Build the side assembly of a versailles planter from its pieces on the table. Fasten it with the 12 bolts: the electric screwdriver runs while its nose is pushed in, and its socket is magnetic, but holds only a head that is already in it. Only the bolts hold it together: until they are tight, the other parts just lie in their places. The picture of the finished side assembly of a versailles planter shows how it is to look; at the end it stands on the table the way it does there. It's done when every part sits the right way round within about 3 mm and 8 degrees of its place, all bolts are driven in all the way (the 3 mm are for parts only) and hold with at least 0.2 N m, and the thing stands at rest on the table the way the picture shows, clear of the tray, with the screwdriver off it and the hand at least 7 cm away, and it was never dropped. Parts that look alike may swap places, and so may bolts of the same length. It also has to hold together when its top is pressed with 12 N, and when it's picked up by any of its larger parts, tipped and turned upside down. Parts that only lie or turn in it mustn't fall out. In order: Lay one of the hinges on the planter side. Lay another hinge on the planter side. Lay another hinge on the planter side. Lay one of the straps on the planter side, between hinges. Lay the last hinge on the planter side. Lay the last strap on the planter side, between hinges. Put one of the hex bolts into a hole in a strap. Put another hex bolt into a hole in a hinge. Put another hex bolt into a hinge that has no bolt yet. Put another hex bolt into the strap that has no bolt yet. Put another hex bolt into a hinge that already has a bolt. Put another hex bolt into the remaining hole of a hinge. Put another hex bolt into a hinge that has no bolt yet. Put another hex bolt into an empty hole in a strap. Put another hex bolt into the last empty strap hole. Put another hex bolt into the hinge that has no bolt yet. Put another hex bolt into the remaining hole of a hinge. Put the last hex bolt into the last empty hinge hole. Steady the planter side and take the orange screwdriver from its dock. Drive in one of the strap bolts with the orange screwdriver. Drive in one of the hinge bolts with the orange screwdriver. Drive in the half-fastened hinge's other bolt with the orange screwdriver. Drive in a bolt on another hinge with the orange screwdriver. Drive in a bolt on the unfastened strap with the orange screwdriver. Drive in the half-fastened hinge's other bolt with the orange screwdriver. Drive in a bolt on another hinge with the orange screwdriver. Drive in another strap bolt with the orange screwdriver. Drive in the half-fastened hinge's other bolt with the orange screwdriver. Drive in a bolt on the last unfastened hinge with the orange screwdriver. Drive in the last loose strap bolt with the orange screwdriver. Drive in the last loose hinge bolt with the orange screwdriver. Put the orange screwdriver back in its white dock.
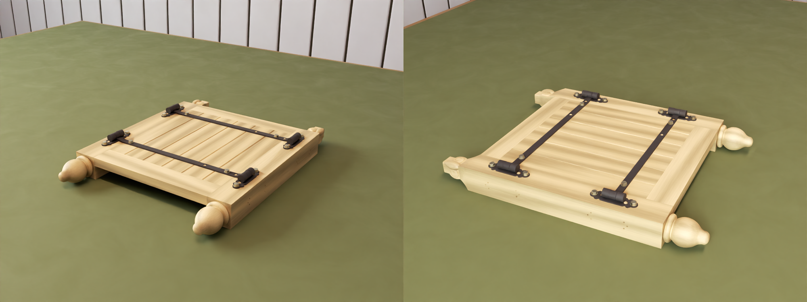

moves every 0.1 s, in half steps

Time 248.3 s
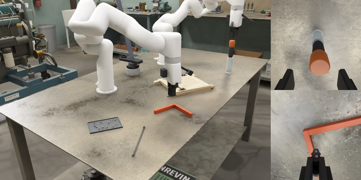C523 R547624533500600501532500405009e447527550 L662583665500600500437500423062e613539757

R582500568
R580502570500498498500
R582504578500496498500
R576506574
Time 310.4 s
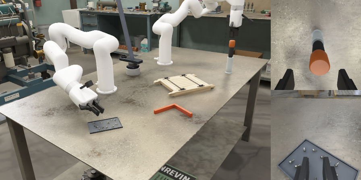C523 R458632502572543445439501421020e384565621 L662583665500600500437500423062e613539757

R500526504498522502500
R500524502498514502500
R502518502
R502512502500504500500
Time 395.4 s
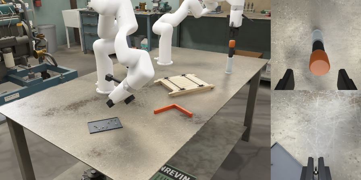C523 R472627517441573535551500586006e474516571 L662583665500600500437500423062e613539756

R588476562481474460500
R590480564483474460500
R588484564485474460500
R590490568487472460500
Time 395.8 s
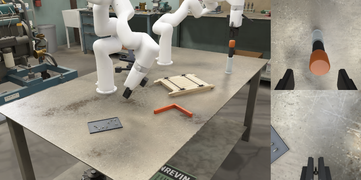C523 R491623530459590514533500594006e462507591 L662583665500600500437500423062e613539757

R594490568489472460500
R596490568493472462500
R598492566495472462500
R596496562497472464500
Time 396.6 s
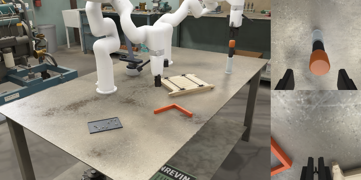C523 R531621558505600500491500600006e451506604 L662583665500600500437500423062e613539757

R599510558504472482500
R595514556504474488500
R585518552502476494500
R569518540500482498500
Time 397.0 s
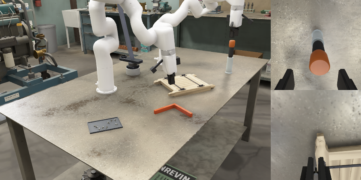C523 R550624569513599504473500596006e461506600 L662583665500600500437500423062e613539757

R553518531500486498500
R536516519500490498500
R522518511500494500500
R512516506
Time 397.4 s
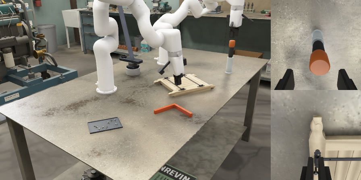C523 R559627574513599505465500594006e469508597 L662583665500600500437500423062e613539757

R504514504500498500500
R502508500
hold
hold
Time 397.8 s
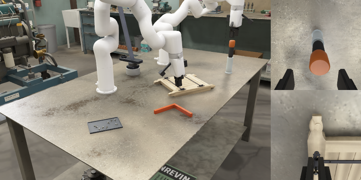C523 R559630575513599505464500593006e471508596 L662583665500600500437500423062e613539757

hold
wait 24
R496504500502500500500
R494506498
R492510498502500502500
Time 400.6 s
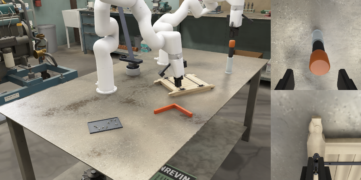C523 R558630575513599506464499593006e471508596 L662583665500600500437500423062e613539757

R494508498
R494510498
R496510498
R496512500
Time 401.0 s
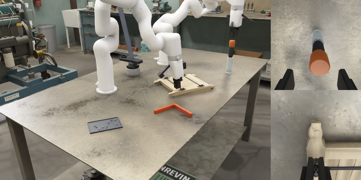C523 R557632574513599506464499593006e472508595 L662583665500600500437500423062e613539757

R496510500
R498510500
R500508500
R500506500
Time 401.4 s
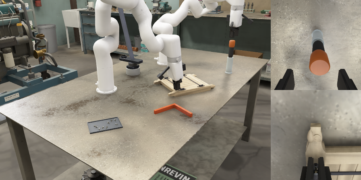C523 R557634574513599506464499593006e473509595 L662583665500600500437500423062e613539757

R500504500
R500504500
hold
R500500500
R500502500
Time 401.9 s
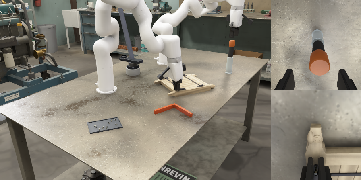C523 R557635574513599506464499593006e473509595 L662583665500600500437500423062e613539757

hold
hold
hold
R500502500
R500504500
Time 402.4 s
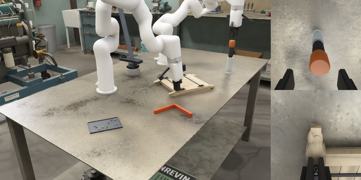C523 R557635574513599506464499593006e474509594 L662583665500600500437500423062e613539757

hold
R500504500
hold
R500504502
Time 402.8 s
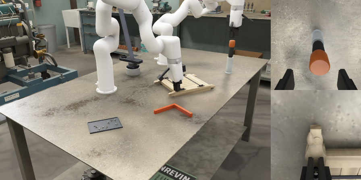C523 R557636574513599506464499593006e474509594 L662583665500600500437500423062e613539757

R502504500
hold
hold
R500500500
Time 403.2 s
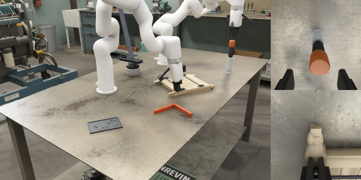C523 R557636574512599506464499593006e475509594 L662583665500600500437500423062e613539757

hold
hold
hold
hold
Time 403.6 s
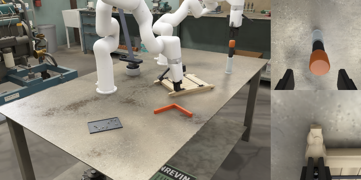C523 R557636574513599506464499593006e475509594 L662583665500600500437500423062e613539757

hold
hold
hold
hold
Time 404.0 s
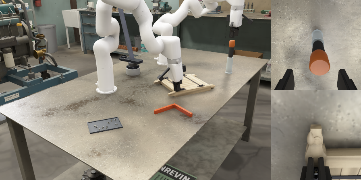C523 R557636574513599506464499593006e475509594 L662583665500600500437500423062e613539757

hold
hold
hold
hold
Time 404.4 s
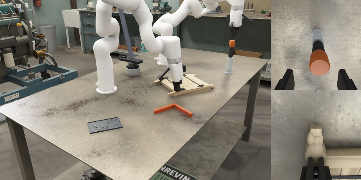C523 R557636574513599506464499593006e475509594 L662583665500600500437500423062e613539757

hold
hold
hold
hold
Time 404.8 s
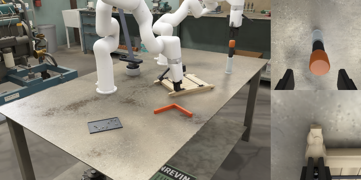C523 R557636574513599506464499593006e475509594 L662583665500600500437500423062e613539757

hold
hold
hold
hold
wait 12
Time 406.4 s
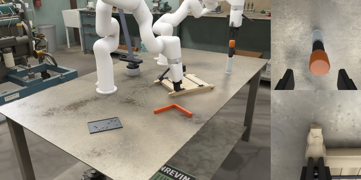C523 R557636574513599506464499593006e475509594 L662583665500600500437500423062e613539757

hold
hold
hold
hold
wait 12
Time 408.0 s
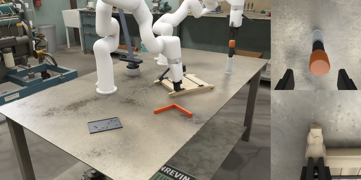C523 R557636574513599506464499593006e475509594 L662583665500600500437500423062e613539757

hold
hold
hold
hold
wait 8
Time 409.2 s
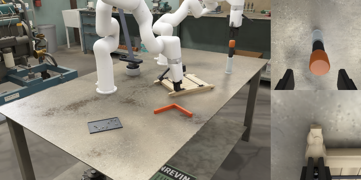C523 R557636574513599506464499593006e475509594 L662583665500600500437500423062e613539757

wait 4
R500500500500500500514
R500500500500500500508
hold
hold
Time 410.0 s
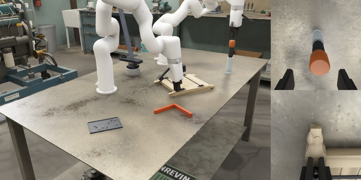C523 R557636574513599506464499593011e474509594 L662583665500600500437500423062e613539757

hold
hold
hold
R498490500
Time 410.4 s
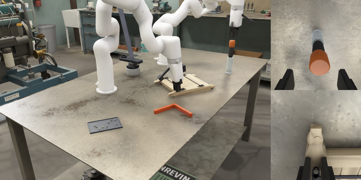C523 R557636574513599506464499593014e474509594 L662583665500600500437500423062e613539757

R498478500
R490462490500496500500
R475454477500492500500
R457456455500486500500
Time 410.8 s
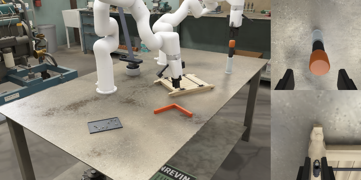C523 R555629572513599506462499592014e468507597 L662583665500600500437500423062e613539757

R438464439500480502506
R426476428498478506500
R426484428496476510500
R424492430492474514500
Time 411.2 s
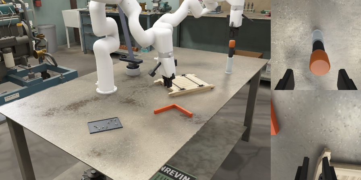C523 R541624558508599506448499585021e459506599 L662583665500600500437500423062e613539757

R420492424486474518500
R416494424483474522500
R416496424481474524500
R420498428477474525500
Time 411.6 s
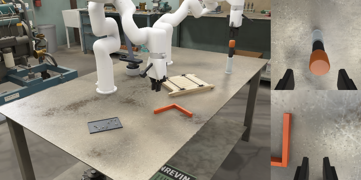C523 R526622544496600498435499576020e456506600 L662583665500600500437500423062e613539757

R418500426473474527500
R420502428471472527500
R416506428467472527500
R418510428465472525500
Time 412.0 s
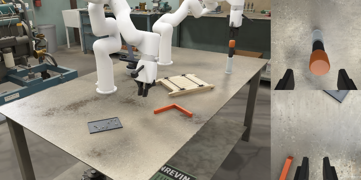C523 R508623529481595477421499561020e454506601 L662583665500600500437500423062e613539757

R418514428461474525500
R418518430459474523500
R418520434459472521500
R422520436458472519500
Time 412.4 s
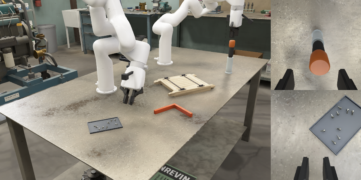C523 R491625514473581448411499545020e455506599 L662583665500600500437500423062e613539757

R422524438458472517500
R429528444460474515500
R435530450462478511500
R451530461468482507500
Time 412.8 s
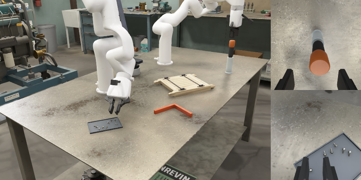C523 R473631499478557421404499526020e459507589 L662583665500600500437500423062e613539757

R461528471474486505500
R478524481482490502500
R486524488490494502500
R494518492494496502500
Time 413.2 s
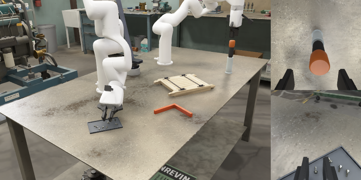C523 R467636494483545412402500519020e464510578 L662583665500600500437500423062e613539757

R496514496496498500500
Re500506484
hold
hold
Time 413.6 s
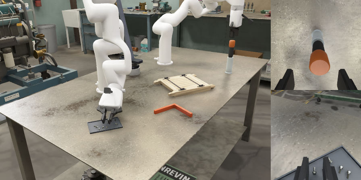C523 R466638494484543411402500518020e465511575 L662583665500600500437500423062e613539757

hold
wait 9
R500502500
hold
R500500500
